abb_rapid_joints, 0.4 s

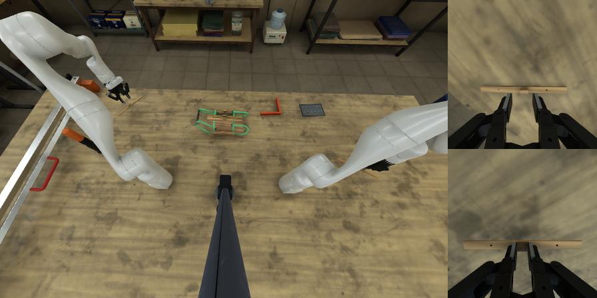R joints -59 32 23 119 -22 33 69, 154 -696 69, 0 0 -100, -49 -87 0, 17. L joints -37 50 -7 73 6 57 154, 549 646 79, 0 0 -100, -82 58 0, 34. Camera -101 2 803, 41 1 -91, 3 -100 0
T_ROB_R: MoveAbsJ [-59.0,31.9,23.2,118.9,-22.4,33.1,69.0], vmax, fine, tool0;
T_ROB_R: g_MoveTo 17.3;
T_ROB_L: MoveAbsJ [-36.5,49.8,-6.6,73.5,5.8,56.9,154.2], vmax, fine, tool0;
T_ROB_L: g_MoveTo 34.4;

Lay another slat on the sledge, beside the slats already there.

T_ROB_R: MoveAbsJ [-46.4,22.4,23.9,119.3,-13.3,40.9,64.2], vmax, fine, tool0;
T_ROB_R: g_MoveTo 13.5;
